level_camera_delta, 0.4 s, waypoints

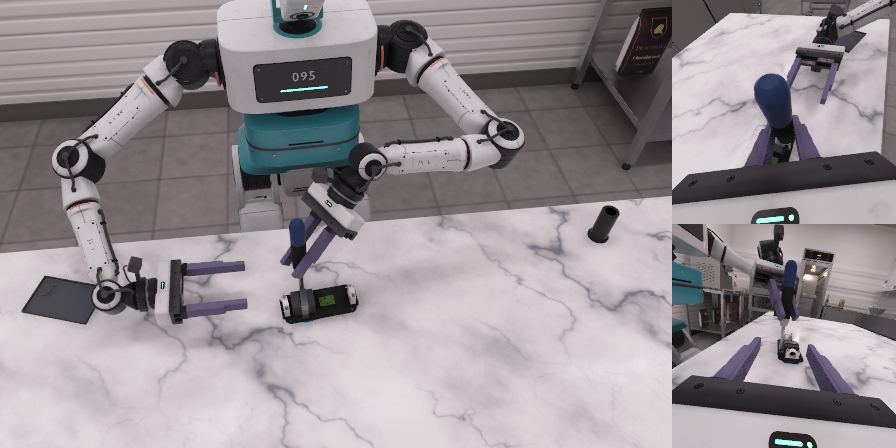R -193 985 688, 99 4 15, 15 -1 -99, 85. L -82 939 702, -56 69 -45, -60 3 80, 30. Base. Camera 1821, 0 76 66, 100 0 0

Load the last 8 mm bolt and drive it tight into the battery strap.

R500500500 L498502500500500500470 B500500500
